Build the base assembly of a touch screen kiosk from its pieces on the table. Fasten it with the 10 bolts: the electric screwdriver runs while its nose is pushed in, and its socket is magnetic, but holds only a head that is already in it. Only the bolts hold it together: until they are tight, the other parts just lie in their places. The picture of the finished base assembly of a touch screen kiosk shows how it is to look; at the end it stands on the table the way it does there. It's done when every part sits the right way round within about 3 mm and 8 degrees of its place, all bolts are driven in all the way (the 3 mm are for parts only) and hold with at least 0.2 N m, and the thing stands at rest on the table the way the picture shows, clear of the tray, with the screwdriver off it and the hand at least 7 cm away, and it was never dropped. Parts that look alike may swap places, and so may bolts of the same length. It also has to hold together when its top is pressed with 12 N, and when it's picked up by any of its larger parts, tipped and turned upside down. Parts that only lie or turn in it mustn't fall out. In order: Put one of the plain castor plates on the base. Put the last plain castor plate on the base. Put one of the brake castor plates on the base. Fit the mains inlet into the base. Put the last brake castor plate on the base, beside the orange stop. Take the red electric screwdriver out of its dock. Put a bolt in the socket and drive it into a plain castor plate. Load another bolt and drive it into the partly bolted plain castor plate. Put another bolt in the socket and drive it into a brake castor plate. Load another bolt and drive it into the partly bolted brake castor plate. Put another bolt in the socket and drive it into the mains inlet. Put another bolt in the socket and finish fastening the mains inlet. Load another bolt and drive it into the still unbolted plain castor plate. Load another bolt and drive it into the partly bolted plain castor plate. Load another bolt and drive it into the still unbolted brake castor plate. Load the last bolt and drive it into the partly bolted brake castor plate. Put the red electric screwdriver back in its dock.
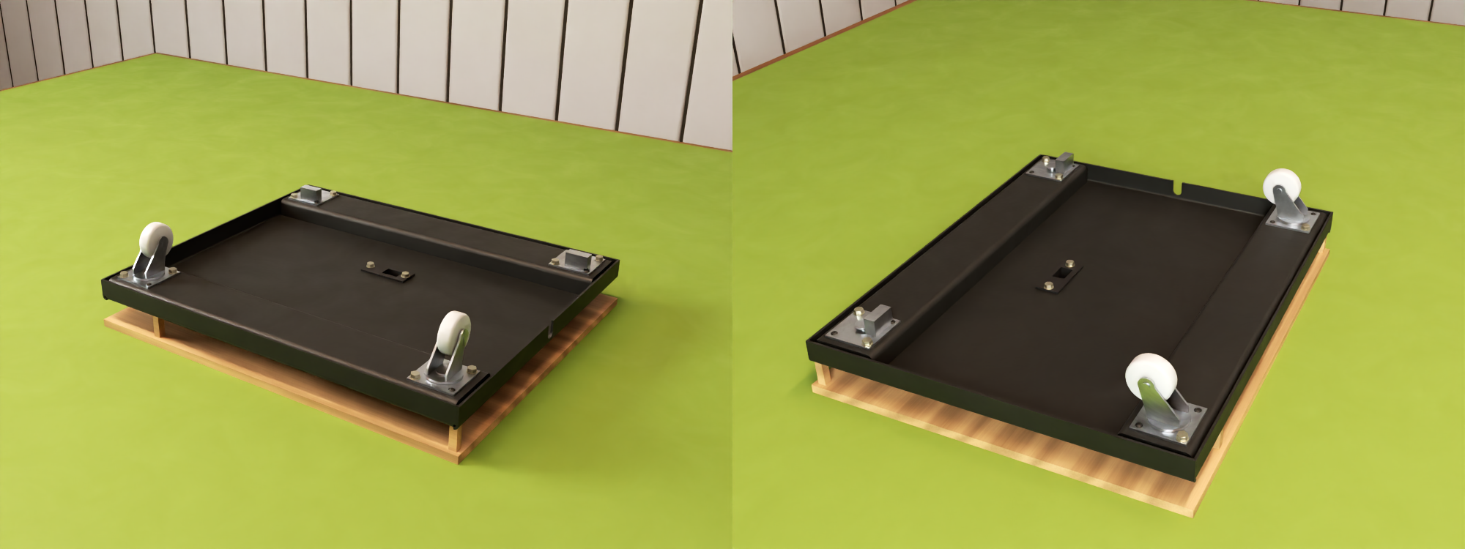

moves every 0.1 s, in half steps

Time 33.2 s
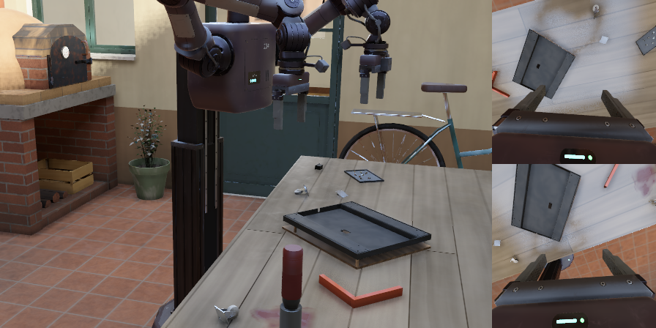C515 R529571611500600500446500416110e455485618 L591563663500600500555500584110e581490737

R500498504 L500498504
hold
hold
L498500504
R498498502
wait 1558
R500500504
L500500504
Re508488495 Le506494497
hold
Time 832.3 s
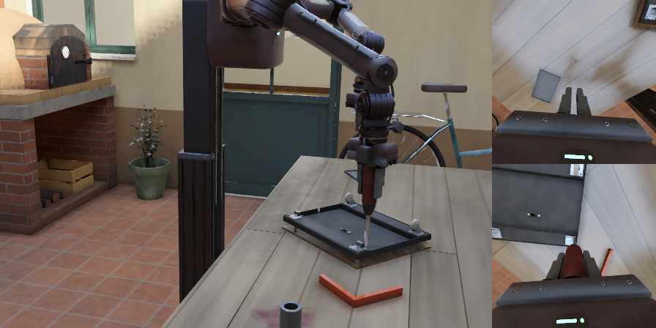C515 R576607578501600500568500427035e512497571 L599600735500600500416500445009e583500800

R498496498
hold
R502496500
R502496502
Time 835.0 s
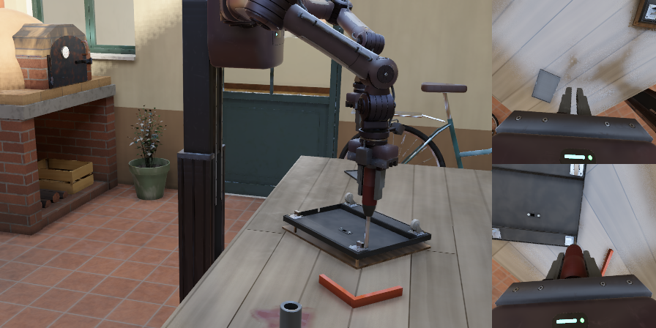C515 R576607578501600501568500427035e513497572 L599600735500600500416500445009e583500800

R498508502
R498510502
hold
hold
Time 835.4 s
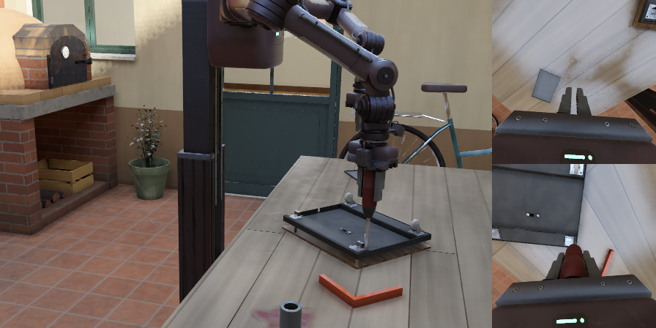C515 R576608578500600501568500427035e514498572 L599600735500600500416500445009e583500800

R496506502
hold
hold
hold
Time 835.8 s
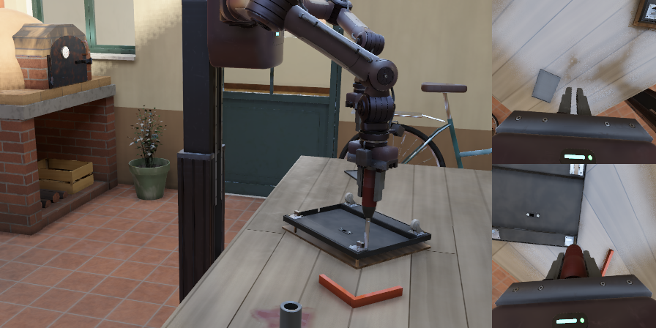C515 R576608578500600501568500427035e513498572 L599600735500600500416500445009e583500800

hold
hold
R498506502
hold
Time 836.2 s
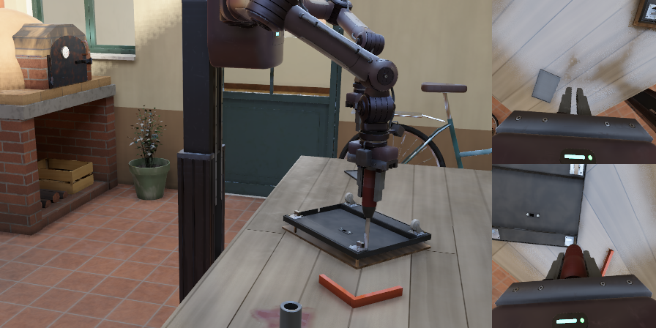C515 R576609578500600501568500427035e514498572 L599600735500600500416500445009e583500800

hold
R496506502
hold
hold
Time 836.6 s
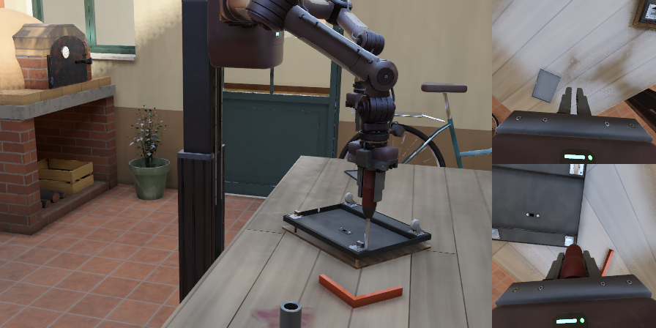C515 R576609578500600501568500427035e514498572 L599600735500600500416500445009e583500800

R496506502
hold
R496508502
hold
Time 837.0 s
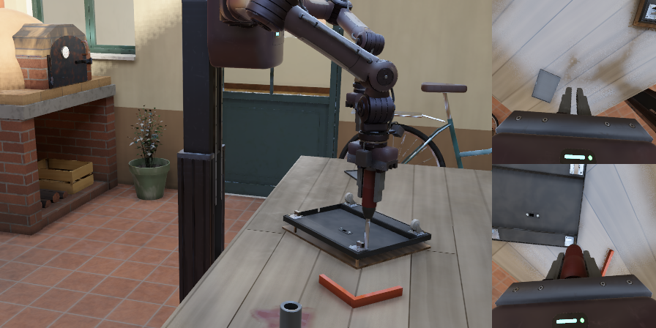C515 R576609578501600501568500427035e514498572 L599600735500600500416500445009e583500800

R498506502
hold
hold
hold
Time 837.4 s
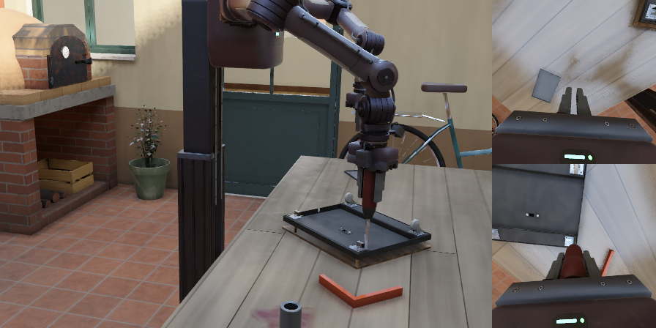C515 R576609578500600501568500427035e514498572 L599600735500600500416500445009e583500800

hold
hold
R496506500
hold
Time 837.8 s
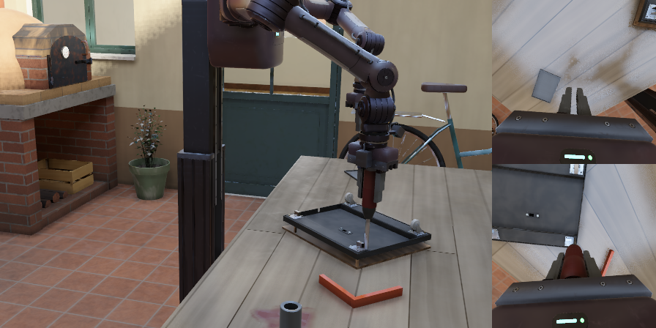C515 R576609578500600501568500427035e514498572 L599600735500600500416500445009e583500800

R498506502
R498506502
hold
hold
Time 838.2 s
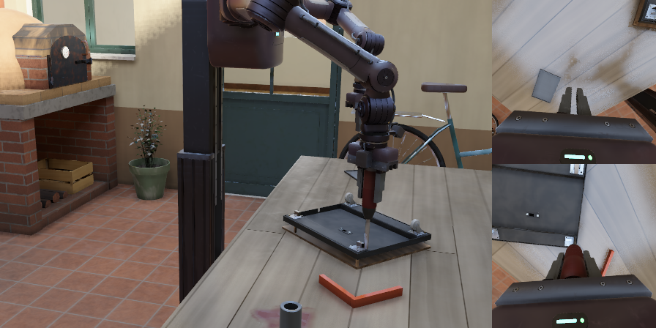C515 R576609578500600501568500427035e514498572 L599600735500600500416500445009e583500800

hold
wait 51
R498502502
R498494502
R498486502
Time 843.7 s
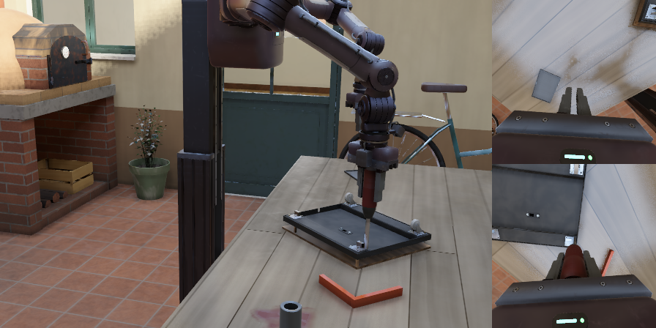C515 R576608578500600501568500427035e514498572 L599600735500600500416500445009e583500800

R497478508
R497466516
R495460530
R496462548
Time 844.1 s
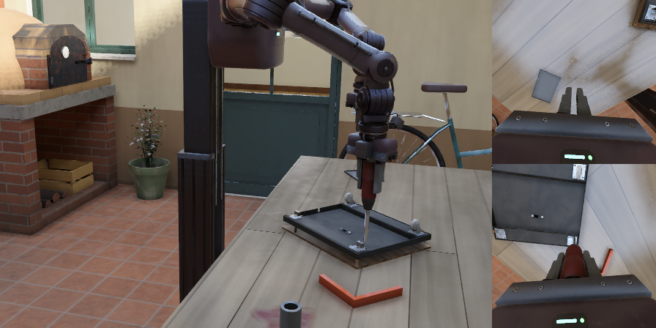C515 R576603581501600501568500427035e511496571 L599600734500600500416500445009e583500800

R496466566e512486503
R499472582
R500474590
R496476592
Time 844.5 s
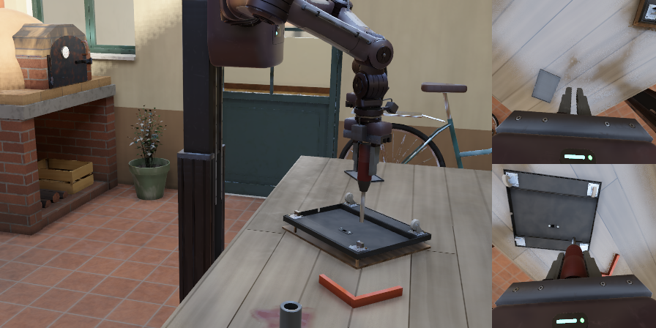C515 R575597598501600500568500427035e514494572 L599600735500600500416500445009e583500800

R497478584e535492511
R496480576
R497482560
R499486540
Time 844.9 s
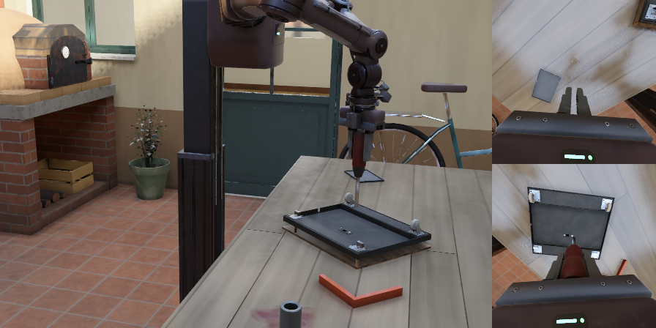C515 R575593614501600500568500427035e521493574 L599600735500600500416500445009e583500800

R500492520
R499496508
hold
hold
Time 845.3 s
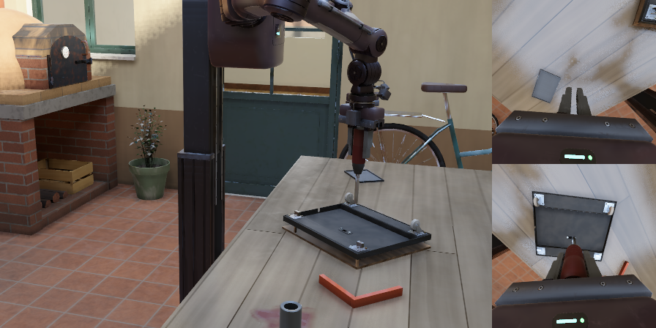C515 R575592617500600501568500427035e522493575 L599600735500600500416500445009e583500800

hold
hold
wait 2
B500493500
B500481499
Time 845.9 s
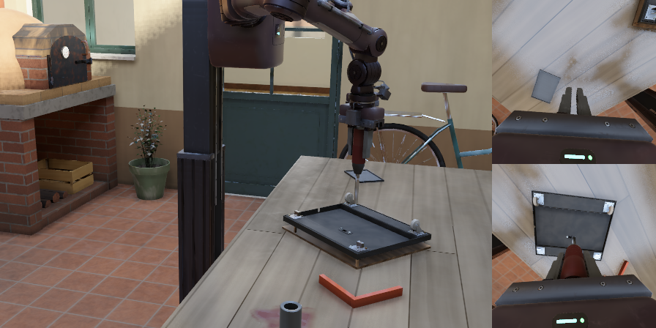C515 R575592616500600500568500427035e522493574 L599600734500600500416500445009e582500799

B500468499
R493500487502500498500 B500457498
B499450498
B499449498
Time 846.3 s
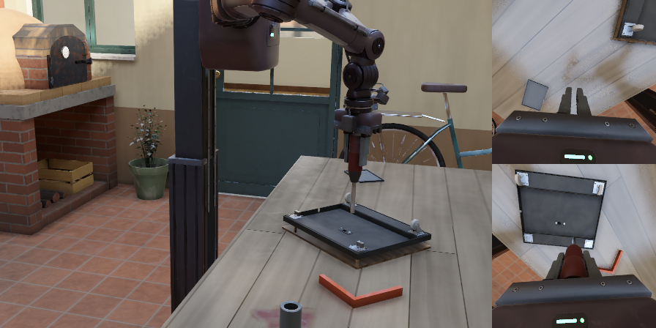C515 R569593595501600501568500426035e515493556 L594600713500600500416500446009e579500782

B500453498
B500462499
B500474499
B500487500
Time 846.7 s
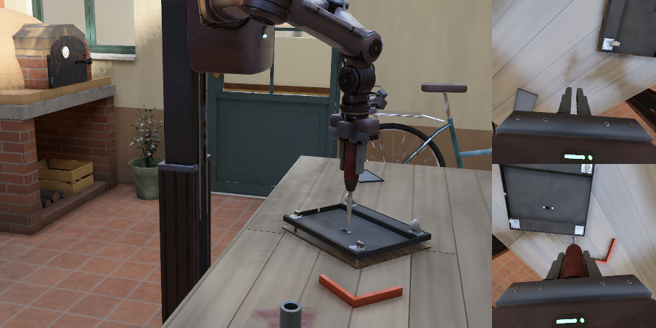C515 R564593580501600501567500426035e511493540 L590600698500600501416501446009e573500765

hold
hold
hold
hold
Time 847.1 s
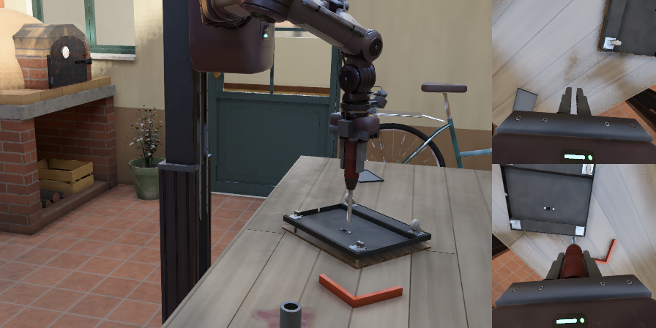C515 R565592582501600501568500426035e511493539 L590600700500600500416500446009e573500765

hold
hold
hold
hold
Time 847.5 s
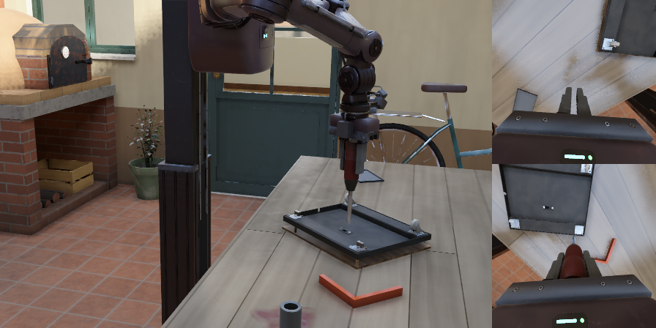C515 R564592581501600501567500426035e510493539 L590600698500600500416500446009e574500764

hold
hold
hold
hold
hold
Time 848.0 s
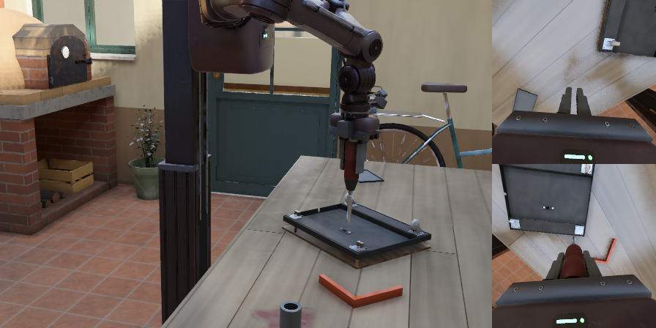C515 R565592581501600501567500426035e510493539 L590600699500600500416500446009e573500764

hold
hold
R496496500
R493496489
R486494475
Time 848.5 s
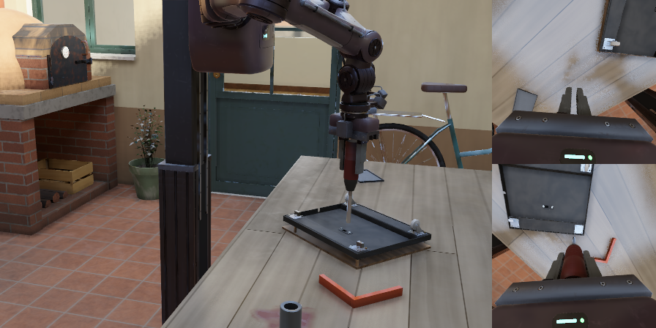C515 R564592579501600501567500426035e509493539 L590600699500600500416500446009e573500764

R480494456
R473494438
R466492423
R463490415
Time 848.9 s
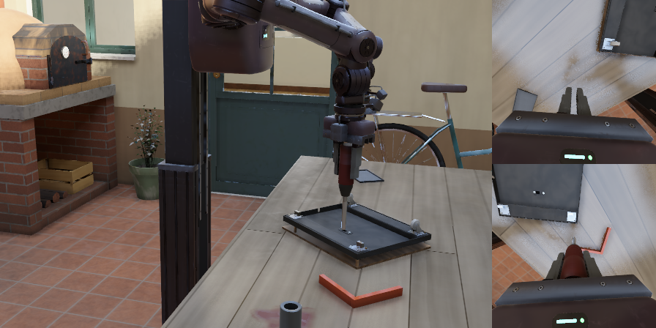C515 R558591564501600501567500426035e497494535 L590600699500600500416500446009e573500764

R461490412
R459490412
R457490412
R459492412
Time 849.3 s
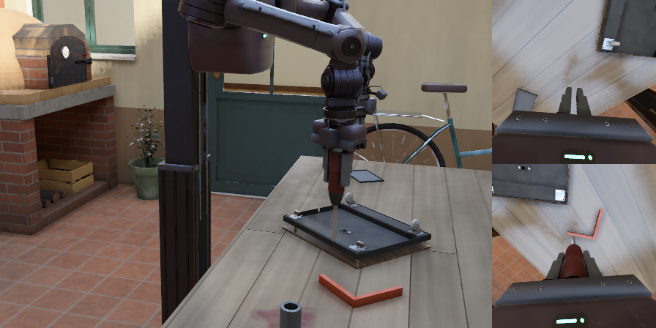C515 R549590544501600501568500426035e481496534 L590600699500600500416500446009e573500764

R459492412
R459490412
R459490412
R457492412
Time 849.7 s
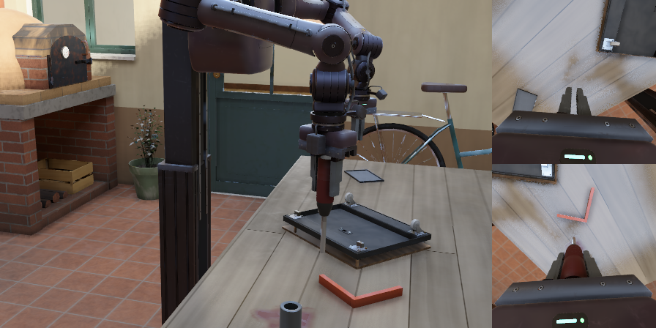C515 R540589524501600501568500426035e471498535 L590600698500600500416500446009e574500764

R459492410
R461490410
R461490410
R462490408
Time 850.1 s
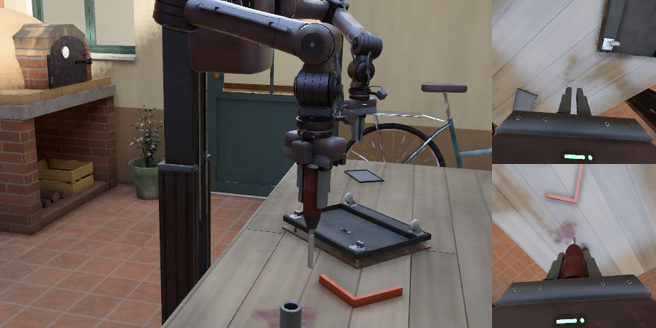C515 R532588503501600502568500426035e468498536 L590600698500600500416500446009e574500764

R461490410
R461492414
R464490425
R471490437e535490495
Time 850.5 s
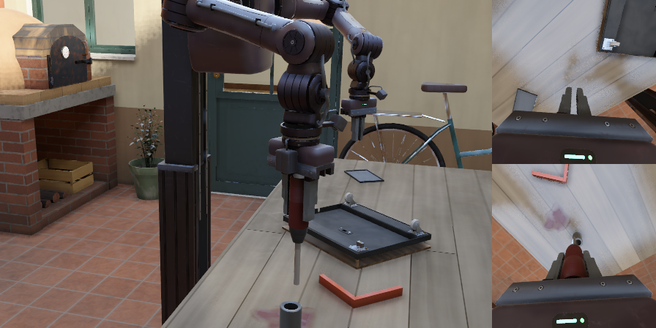C515 R524587485501600502567500426035e472498535 L590600698500600500416500446009e573500764

R480490456
R490492475
R495496492
hold
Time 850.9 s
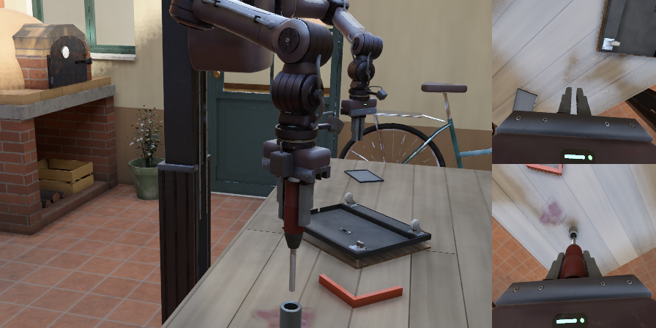C515 R522586479501600501568500426035e477496535 L590600698500600500416500446009e574500764

R498494504
hold
hold
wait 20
R498498504
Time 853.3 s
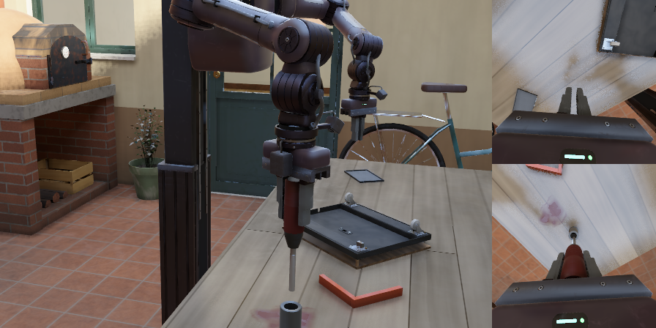C515 R522586479501600501567500426035e477496535 L590600698500600500416500446009e574500764

R500504504
R499512506
R498524506
R497534508
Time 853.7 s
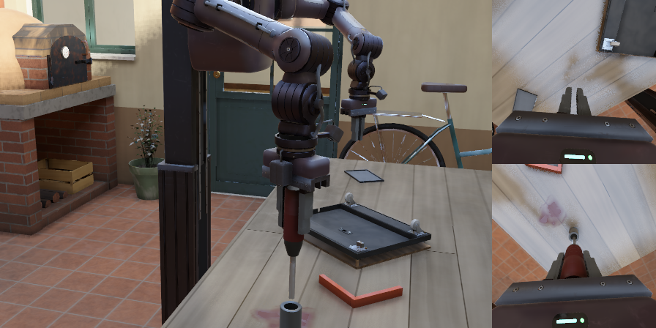C515 R522591480501600501567500426035e477497534 L590600698500600500416500446009e574500764

R497544508
R498550506
R498556506
R498556504
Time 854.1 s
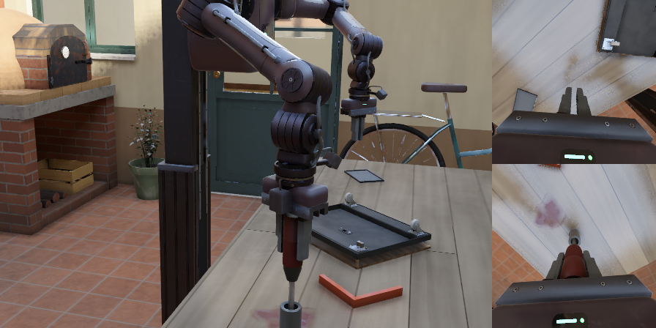C515 R522604480501600501567500426035e481500534 L590600698500600500416500446009e574500764

R498552504
R500544504
R500536504
R498526502
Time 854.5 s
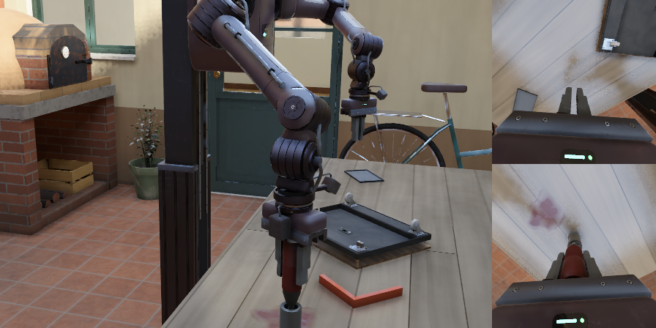C515 R522615481501600501567500426035e486504535 L590600698500600500416500446009e574500764

R498516504
R498512502
R498514502
R500516502
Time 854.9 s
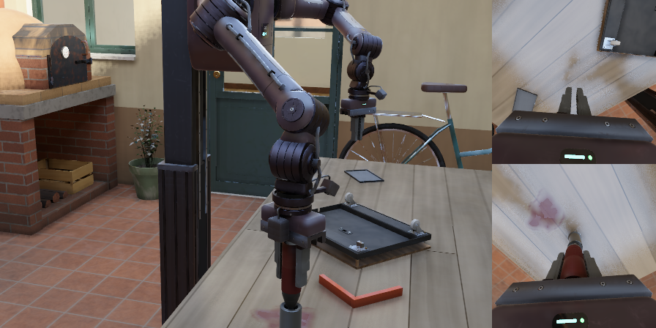C515 R522615481502600501567500426035e488505535 L589600699500600500416500446009e574500764

hold
hold
hold
hold
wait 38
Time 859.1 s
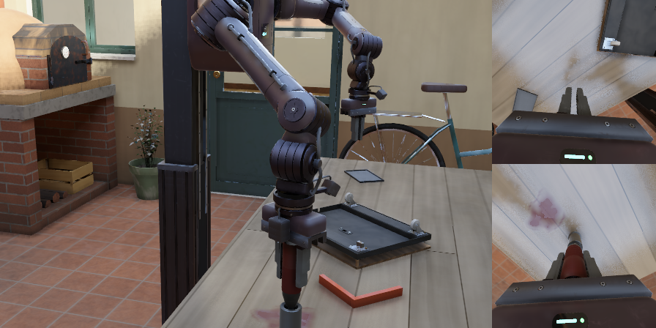C515 R522615481501600501567500426035e488506535 L590600699500600500416500446009e574500764

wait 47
R498516502
hold
hold
hold
hold
hold
hold
hold
hold
hold
hold
hold
hold
hold
hold
hold
hold
hold
hold
R498512500
R498508500
R498502500
R500494500
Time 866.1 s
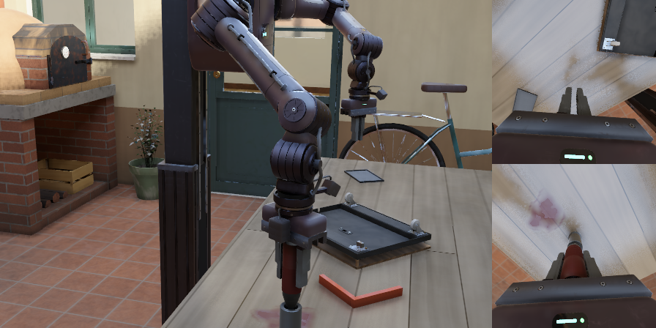C515 R522615481501600502567501426035e488505535 L590600699500600500416500446009e574500764

R500490500
R498488502
R498488506
hold
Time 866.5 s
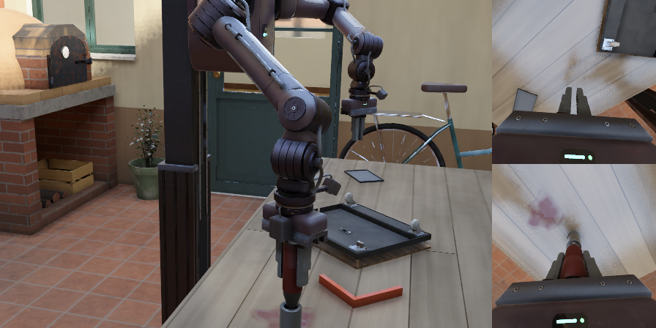C515 R523614480501600501568500426035e486504535 L590600698500600500416501446009e574500764

R498494504
hold
hold
hold
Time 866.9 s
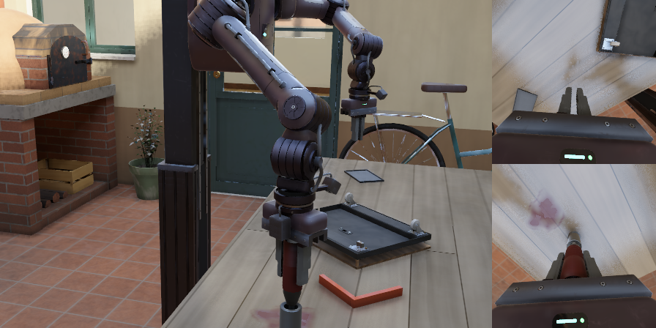C515 R522614480501600501567500426035e486504535 L590600698500600500416500446009e574500764

hold
hold
hold
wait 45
R498496502
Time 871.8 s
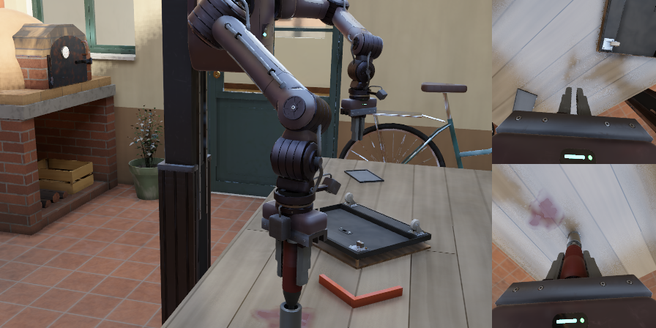C515 R522614480501600501567500426035e486504535 L590600698500600500416500446009e574500764

R498498502
R496500502
R498502504
R498504504
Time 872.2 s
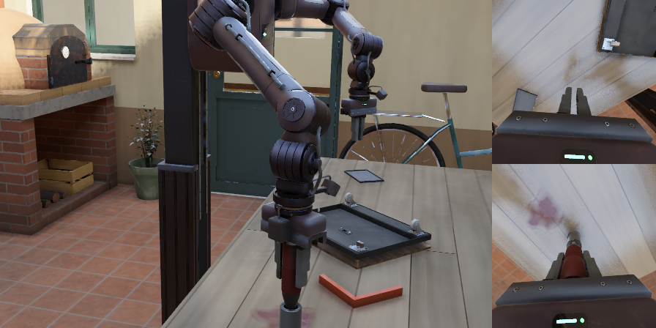C515 R522615480501600501567500426035e487505535 L590600698500600500416500446009e574500764

R498506504
R498506504
R500504504
R500502502498500502500
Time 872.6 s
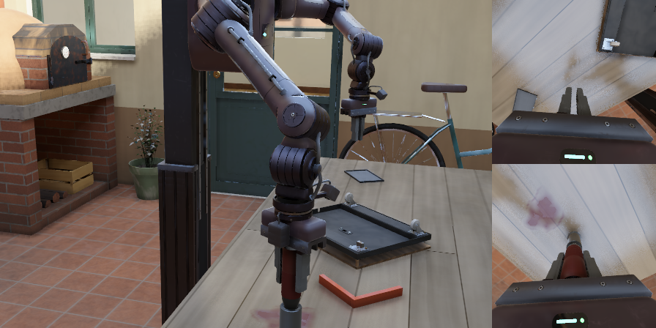C515 R522617480501600501567500426035e488506535 L590600698500600500416500446009e574500764

hold
R498496504500500500500
hold
hold
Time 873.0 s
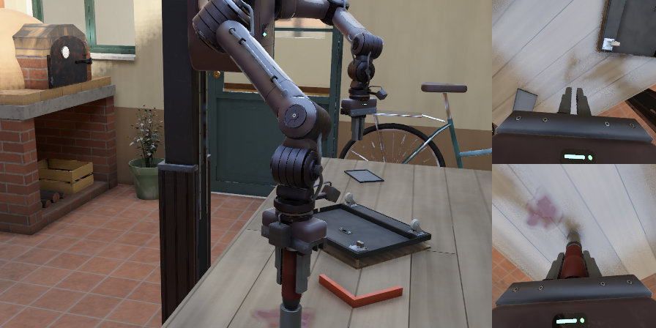C515 R522617480501600501567500426035e488506535 L590600698500600500416500446009e574500764

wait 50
R498498504500500500527
hold
hold
hold
hold
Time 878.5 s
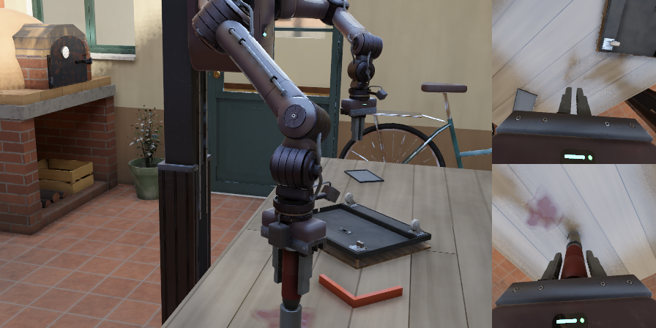C515 R522617480501600501567500426054e488506535 L590600699500600500416500446009e574500764

hold
hold
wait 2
R500490502
R500478502
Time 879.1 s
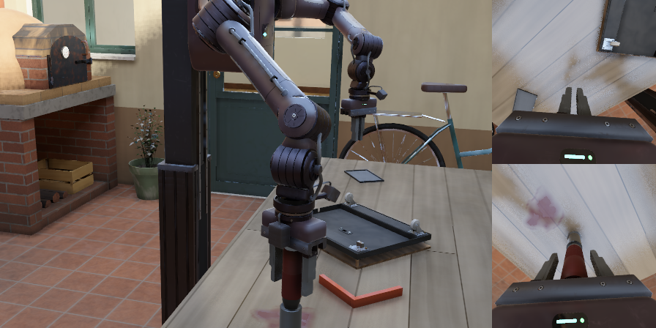C515 R522617480501600501567500426062e488506535 L590600698500600500416500446009e574500764

R498458504
R496440506
R498424506
R498414504
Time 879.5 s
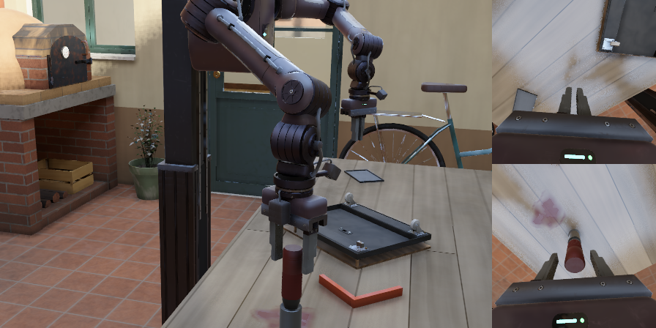C515 R522605480501600500567500426062e482501534 L590600698500600500416500446009e574500764

R498420504
R498432502
R500450500
R500468502
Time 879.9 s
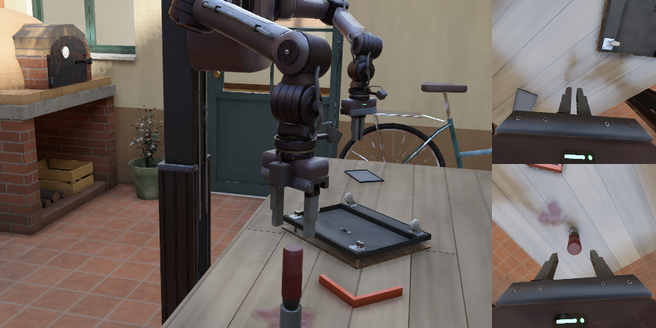C515 R522590480501600501568500426062e477498535 L590600699500600500416500446009e574500764

R500484504
hold
hold
hold
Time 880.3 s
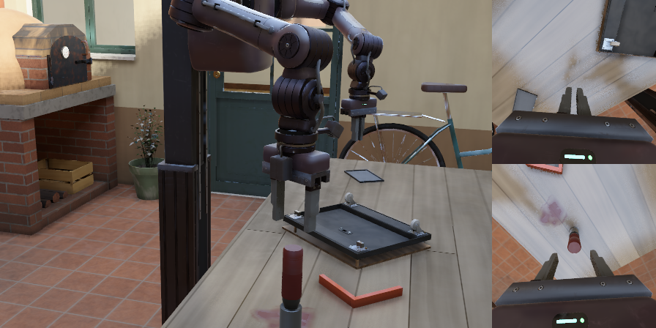C515 R522588480501600501568500426062e476497535 L590600698500600500416500446009e574500764

hold
hold
hold
hold
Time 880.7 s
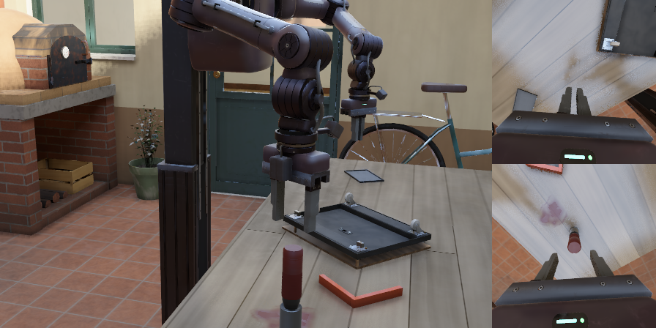C515 R522588480501600501567500426062e477497535 L590600698500600500416500446009e574500764

hold
hold
hold
hold
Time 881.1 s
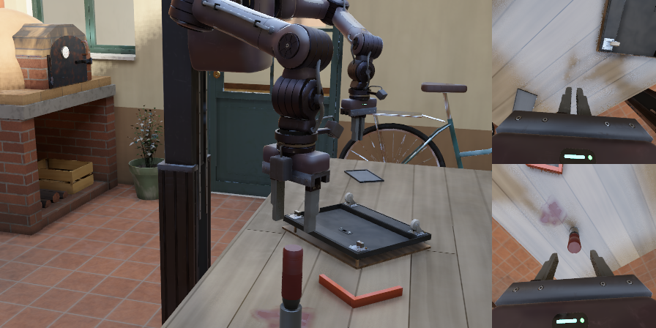C515 R522588480501600501567500426062e477497535 L590600698500600500416500446009e574500764

done
